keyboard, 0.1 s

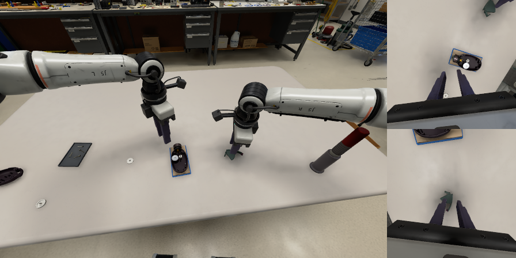R 158 473 344, 3 99 14, 14 -14 98, 32. L -110 422 354, 0 100 -2, 60 -2 -80, 35. Base. Head 2 47. Camera 520, 0 73 68, 100 0 0

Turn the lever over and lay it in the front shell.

R> f4 w1 x17
